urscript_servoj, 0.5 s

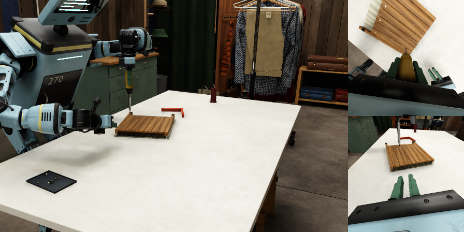R joints 75 49 -59 92 128 -57 86, 508 -138 864, -2 92 -39, 96 13 25, 15. L joints 125 23 -81 101 99 -100 -61, 467 60 1016, 0 -1 -100, 64 -77 1, 34. Torso joints 393. Base. Camera 1361 -1259 1328, -43 86 -29, 89 45 2
servoj([1.3019, 0.8589, -1.0226, 1.6079, 2.2342, -1.0028, 1.5034]) # right
rq_move(221) # right
servoj([2.1774, 0.3969, -1.4165, 1.7610, 1.7192, -1.7386, -1.0583]) # left
rq_move(176) # left
set_torso([0.393])
set_base([0.000, 0.000, 0.0000])

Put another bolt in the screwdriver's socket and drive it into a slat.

servoj([1.4205, 1.0156, -1.0724, 1.6215, 1.9942, -1.1878, 1.2225]) # right
rq_move(225) # right
servoj([2.1402, 0.7275, -1.4151, 2.0522, 1.7285, -1.7242, -1.1022]) # left
rq_move(198) # left
set_torso([0.392])
set_base([0.000, 0.000, 0.0001])
